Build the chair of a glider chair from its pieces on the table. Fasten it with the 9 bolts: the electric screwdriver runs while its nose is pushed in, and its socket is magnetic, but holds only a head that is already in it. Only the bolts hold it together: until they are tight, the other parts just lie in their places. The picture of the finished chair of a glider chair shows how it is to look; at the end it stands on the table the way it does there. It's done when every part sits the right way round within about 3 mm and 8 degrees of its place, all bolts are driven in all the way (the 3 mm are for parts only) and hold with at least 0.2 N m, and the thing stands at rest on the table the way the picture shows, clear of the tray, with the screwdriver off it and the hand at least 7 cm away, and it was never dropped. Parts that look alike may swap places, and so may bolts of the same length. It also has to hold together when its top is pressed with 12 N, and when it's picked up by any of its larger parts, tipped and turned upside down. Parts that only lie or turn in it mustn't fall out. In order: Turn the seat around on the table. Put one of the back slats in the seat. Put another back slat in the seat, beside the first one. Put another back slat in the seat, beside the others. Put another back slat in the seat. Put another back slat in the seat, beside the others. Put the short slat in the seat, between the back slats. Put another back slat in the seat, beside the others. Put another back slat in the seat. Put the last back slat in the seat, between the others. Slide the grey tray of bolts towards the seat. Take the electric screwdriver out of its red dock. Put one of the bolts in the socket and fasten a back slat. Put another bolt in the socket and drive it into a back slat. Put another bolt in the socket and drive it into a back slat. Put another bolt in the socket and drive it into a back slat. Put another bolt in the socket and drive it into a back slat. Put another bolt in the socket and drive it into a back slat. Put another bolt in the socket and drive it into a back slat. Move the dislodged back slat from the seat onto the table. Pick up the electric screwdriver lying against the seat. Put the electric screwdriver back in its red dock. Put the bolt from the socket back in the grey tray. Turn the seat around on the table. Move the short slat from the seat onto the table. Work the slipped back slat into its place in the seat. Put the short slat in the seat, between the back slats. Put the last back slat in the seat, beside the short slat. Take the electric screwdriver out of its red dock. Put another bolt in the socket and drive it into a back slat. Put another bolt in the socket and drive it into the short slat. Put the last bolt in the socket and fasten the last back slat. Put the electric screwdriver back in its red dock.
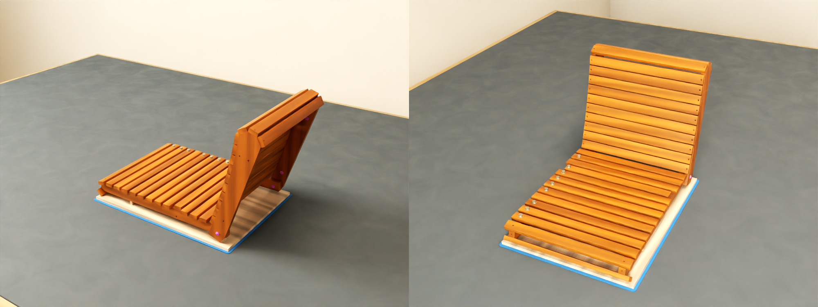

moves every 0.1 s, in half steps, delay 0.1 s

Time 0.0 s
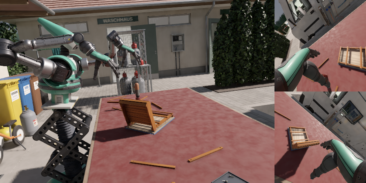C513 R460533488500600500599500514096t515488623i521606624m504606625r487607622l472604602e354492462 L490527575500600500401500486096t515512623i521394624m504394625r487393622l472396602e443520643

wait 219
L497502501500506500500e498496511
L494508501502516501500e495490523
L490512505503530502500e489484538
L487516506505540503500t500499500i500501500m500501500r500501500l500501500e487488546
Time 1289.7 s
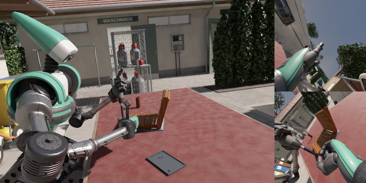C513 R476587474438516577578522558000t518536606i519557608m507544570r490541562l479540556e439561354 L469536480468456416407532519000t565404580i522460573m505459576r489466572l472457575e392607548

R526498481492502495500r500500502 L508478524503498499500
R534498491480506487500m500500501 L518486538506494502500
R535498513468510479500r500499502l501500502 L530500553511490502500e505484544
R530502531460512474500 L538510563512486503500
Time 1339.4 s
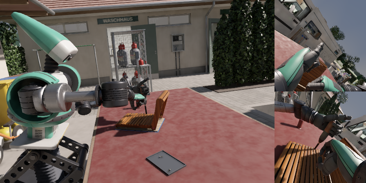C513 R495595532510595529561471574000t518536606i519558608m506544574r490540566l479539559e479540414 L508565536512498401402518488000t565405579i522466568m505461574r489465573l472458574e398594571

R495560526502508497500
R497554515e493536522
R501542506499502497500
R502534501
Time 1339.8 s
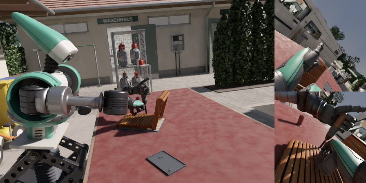C513 R494606537513595530564469570000t518536606i519558608m506544574r490540566l479539559e477550421 L508565536512498401402518488000t565405579i522466568m505461574r489465573l472458574e398594571

R501520498
R500510500
R500502500
hold
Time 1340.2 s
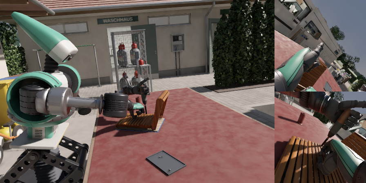C513 R494610537514595530564469570000t518536606i519558608m506544574r490540566l479539559e477553422 L508565536512498401402518488000t565405579i522466568m505461574r489465573l472458574e398594571

hold
hold
hold
hold
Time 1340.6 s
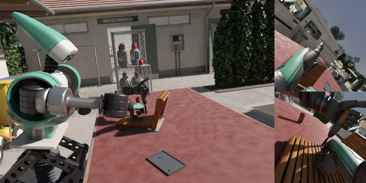C513 R494610537514595529564469570000t518536606i519558608m506544574r490540566l479539559e477553422 L508565536512498401402518488000t565405579i522466568m505461574r489465573l472458574e398594571

hold
hold
hold
hold
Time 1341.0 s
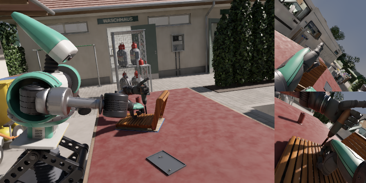C513 R494610537514595529564469570000t518536606i519558608m506544574r490540566l479539559e477553422 L508565536512498401402518488000t565405579i522466568m505461574r489465573l472458574e398594571

hold
hold
hold
hold
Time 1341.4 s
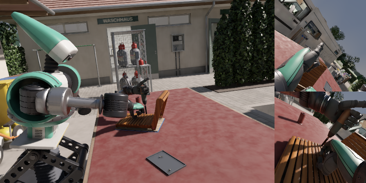C513 R494610537514595529564469570000t518536606i519558608m506544574r490540566l479539559e477553422 L508565536512498401402518488000t565405579i522466568m505461574r489465573l472458574e398594571

hold
hold
hold
hold
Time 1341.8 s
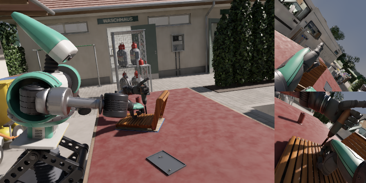C513 R494610537514595529564469570000t518536606i519558608m506544574r490540566l479539559e477553422 L508565536512498401402518488000t565405579i522466568m505461574r489465573l472458574e398594571

hold
hold
hold
hold
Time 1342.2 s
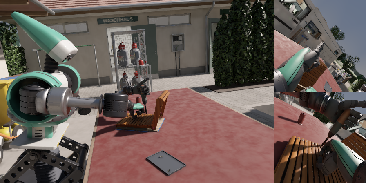C513 R494610537514595529564469570000t518536606i519558608m506544574r490540566l479539559e477553422 L508565536512498401402518488000t565405579i522466568m505461574r489465573l472458574e398594571

hold
hold
hold
Li499498495
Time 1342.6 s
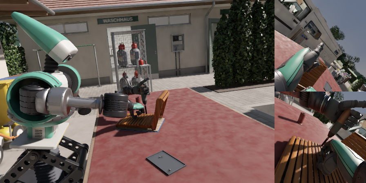C513 R494610537514595529564469570000t518536606i519558608m506544574r490540566l479539559e477553422 L508565536512498401402518488000t565405579i522466568m505461574r489465573l472458574e398594571

hold
hold
hold
hold
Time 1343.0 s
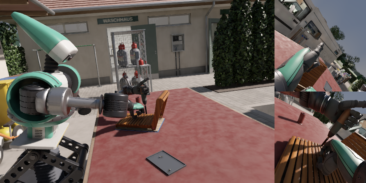C513 R494610537514595529564469570000t518536606i519558608m506544574r490540566l479539559e477553422 L508565536512498401402518488000t565405579i522467568m505461574r489465573l472458574e399594571

hold
hold
hold
hold
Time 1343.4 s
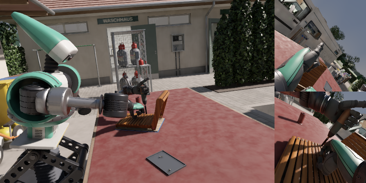C513 R494610537514595529564469570000t518536606i519558608m506544574r490540566l479539559e477553422 L508565536512498401402518488000t565405579i522467568m505461574r489465573l472458574e399594571

hold
hold
hold
hold
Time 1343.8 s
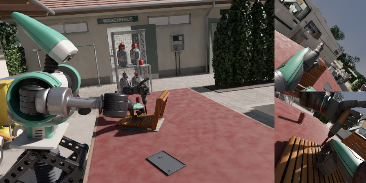C513 R494610537514595529564469570000t518536606i519558608m506544574r490540566l479539559e477553422 L508565536512498401402518488000t565405579i522467568m505461574r489465573l472458574e398594571

hold
hold
hold
hold
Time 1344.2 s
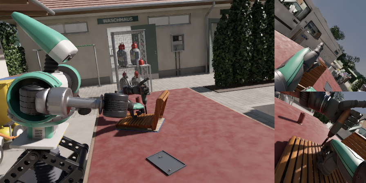C513 R494610537514595529564469570000t518536606i519558608m506544574r490540566l479539559e477553422 L508565536512498401402518488000t565405579i522467568m505461574r489465573l472458574e398594571

hold
hold
hold
hold
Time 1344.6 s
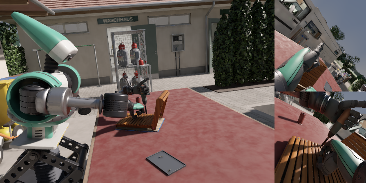C513 R494610537514595529564469570000t518536606i519558608m506544574r490540566l479539559e477553422 L508565536512498401402518488000t565405579i522467568m505462574r489465573l472458574e399594571

hold
hold
Li500498495
hold
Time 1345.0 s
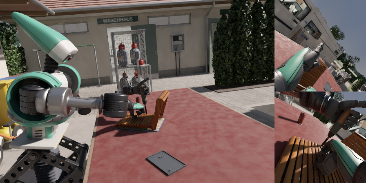C513 R494610537514595529564469570000t518536606i519558608m506544574r490540566l479539559e477553422 L508565536512498401402518488000t565405579i522467568m505461574r489465573l472458574e399594571

hold
hold
hold
hold
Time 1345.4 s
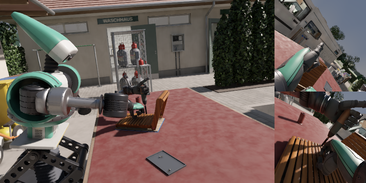C513 R494610537514595529564469570000t518536606i519558608m506544574r490540566l479539559e477553422 L508565536512498401402518488000t565405579i522467567m505462574r489465573l472458574e399594571

hold
hold
hold
L501504498496502502500
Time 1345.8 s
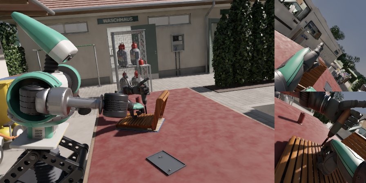C513 R494610537514595529564469570000t518536606i519558608m506544574r490540566l479539559e477553422 L508565536512498401402518488000t565405579i522467567m505462574r489465573l472458574e398594571

hold
hold
hold
hold
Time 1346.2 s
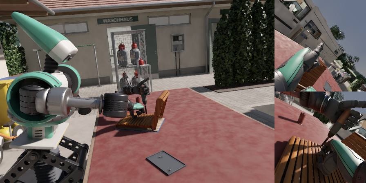C513 R494610537514595529564469570000t518536606i519558608m506544574r490540566l479539559e477553422 L508564536512498401402517488000t565405579i522467567m505462574r489465573l472458574e399594571

L501504498497500501500
hold
hold
R503502499
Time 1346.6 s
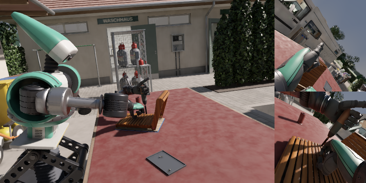C513 R494610537514595529564469570000t518536606i519558608m506544574r490540566l479539559e477553422 L508564536512498401402517488000t565405579i522467567m505462574r489465573l472458574e399594571

R506506499500502500500
R506510499
R503510499
R502508501
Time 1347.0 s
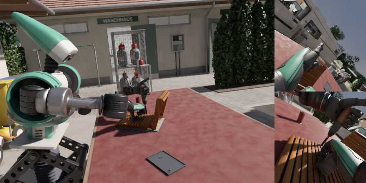C513 R495611537514595529564469570000t518536606i519558608m506544574r490540566l479539559e477553422 L508564536512498401402517488000t565405579i522467567m505462574r489465573l472458574e399594571

R500506500
R500500500 L500498500502500501500
hold
Ri499501500 L502500501500500500500
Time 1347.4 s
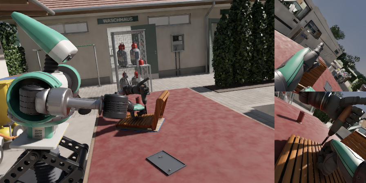C513 R495611537514595529564469570000t518536606i519558608m506544574r490540566l479539559e476554422 L508564536512499401402517488000t565405579i522467567m505462574r489465573l472458574e399594571

L500500500i500498495
hold
hold
hold
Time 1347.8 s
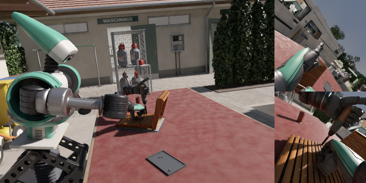C513 R495611537514595529564469570000t518536606i518558608m506544574r490540566l479539559e476554422 L508564536512499401402517488000t565405579i522467567m505462574r489465573l472458574e399594571

R500502500
hold
R500504500t499499501
hold
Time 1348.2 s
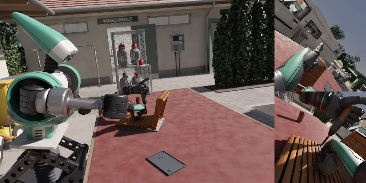C513 R495612537514595529564469570000t518536606i518558608m506544574r490540566l479539559e476554422 L508564536512499401402517488000t565405579i522467567m505462574r489465573l472458574e399594572

hold
hold
hold
hold
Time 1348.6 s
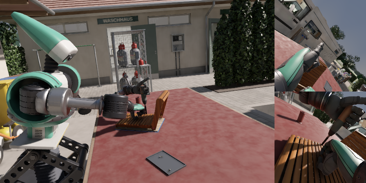C513 R495612537514595529564469570000t517536606i518558608m506544574r490540566l479539559e476554423 L508564536512499401402517488000t565405579i522467567m505462574r489465573l472458574e399594571

hold
hold
hold
hold
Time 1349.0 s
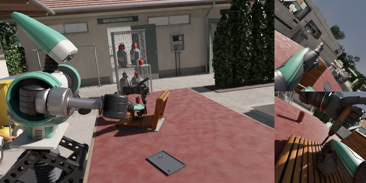C513 R495612537514595529564469570000t517536606i518558608m506544574r490540566l479539559e476554423 L508564536512499401402517488000t565405579i522467567m505462574r489465573l472458574e399594572

hold
Rt500498500
hold
hold
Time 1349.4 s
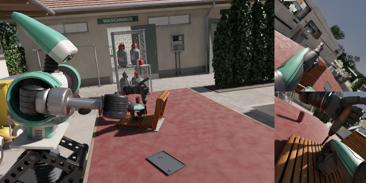C513 R495612537514595529564469570000t517536606i518558608m506544574r490540566l479539559e476554423 L508564536512499401402517488000t565405579i522467567m505462574r489465573l472458574e399594572

hold
hold
hold
Rt499498501
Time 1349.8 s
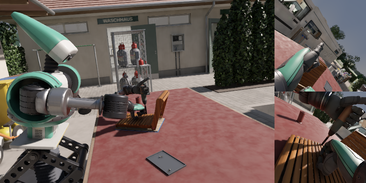C513 R495612537514595529564469570000t518536606i518558608m506544574r490540566l479539559e476554423 L508564536512499401402517488000t565405579i522467567m505462574r489465573l472458574e399594572

hold
Rt499498502
R500506500
R501508498
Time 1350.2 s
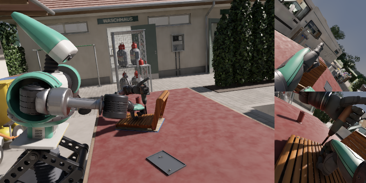C513 R495612537514595529564469570000t517536606i518558608m506544574r490540566l479539559e476554423 L508564536512499401402517488000t565405579i522467567m505462574r489465573l472458574e399594572

Rt500498501
R501510498
hold
hold
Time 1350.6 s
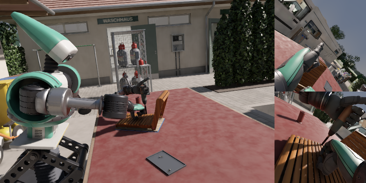C513 R495612537514595529564469570000t518536606i518558608m506544574r490540566l479539559e476554423 L508564536512499401402517488000t565405579i522467567m505462574r489465573l472458574e399594572

hold
hold
hold
hold
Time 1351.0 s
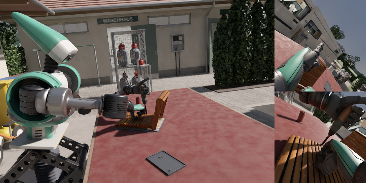C513 R495612537514595529564469570000t518536606i518558608m506544574r490540566l479539559e476554423 L508564536512499401402517488000t565405579i522467567m505462574r489465573l472458574e399594572

Rt499497501
hold
hold
Rt499496501
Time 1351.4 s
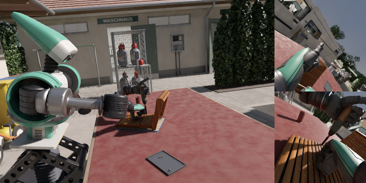C513 R495612537514595529564469570000t518536606i518558608m506544574r490540566l479539559e476554423 L508564536512499401402517488000t565405579i522467567m505462574r489465573l472458574e399594572

hold
hold
hold
Rt500496503 L503500499
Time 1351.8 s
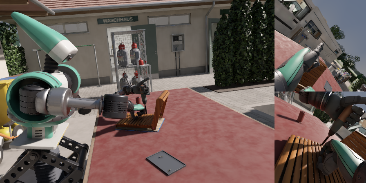C513 R495612537514595529564469570000t517536605i518558608m506544574r490540566l479539559e476554423 L508564536512499401402517488000t565405579i522467567m505462574r489465573l472458574e399594572

L503498499
hold
L500496500t498499500
R502498501500500500500t500498501 L501500498t494497500i499498494m500500493
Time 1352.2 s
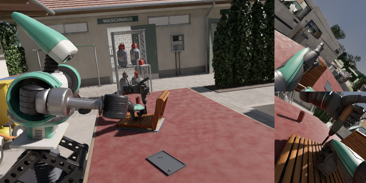C513 R495612537514595529564469570002t517534607i518559608m506544574r490540566l479539559e476554423 L508564537512500401402517488000t566405579i523468567m505460576r489466575l472457577e399593572

Rt500500501 L501502498t492496499
R502500501t500501500
Rt500502499 Lt494497499
Lt493497499
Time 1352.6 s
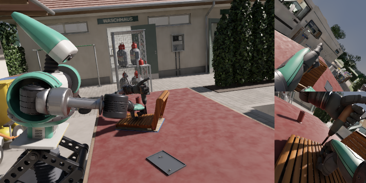C513 R495612537514595529564469570002t517534607i518559608m506544574r490540566l479539559e476554423 L508564537512500401402516488000t562403579i523468565m505461573r489464573l472457574e399593572

hold
Lt494497500
Lt495498500
L499500497497500498500
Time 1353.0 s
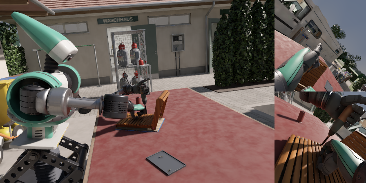C513 R495612537514595529564469570001t517535606i518559608m506544574r490540566l479539559e476554423 L508564536512500401402517488000t559402578i523469565m505461575r489464574l472457575e399593572

hold
hold
Lt496498500
hold
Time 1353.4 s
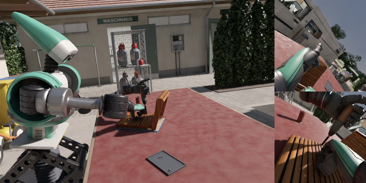C513 R495612537514595529564469570001t517535606i518559608m506544574r490540566l479539559e476554423 L508564536512501401402517488000t559402578i523467566m505461574r489464574l472457575e399593573

L501502498l500502496
hold
hold
hold
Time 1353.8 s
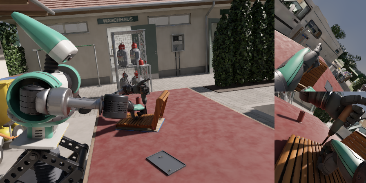C513 R495612537514595529564469570001t517535606i518559608m506544574r490540566l479539559e476554423 L508564537512500401402517488000t558402578i523467566m505461574r489464573l472458575e399593572

Lt496498500
hold
hold
hold
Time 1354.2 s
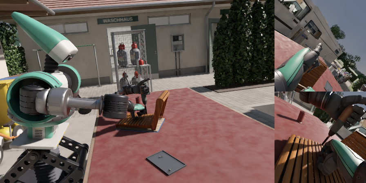C513 R495612537514595529564469570001t517535606i518559608m506544574r490540566l479539559e476554423 L508564536512500401402517488000t560402578i523467567m505461575r489464574l472458576e399593572

hold
Lr500501493
hold
Lt501501500m500500497
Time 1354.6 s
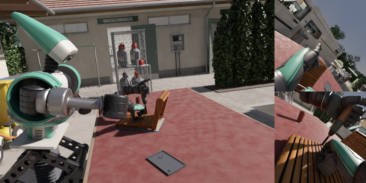C513 R495612537514595529564469570001t517535606i518559608m506544574r490540566l479540559e476554423 L508564536512499401402517488000t556400578i522467564m505461571r489465571l472458573e399594572

Lt505502501
Rt500501500 Lt507503501m500500497l500501499
Lt508503501
hold
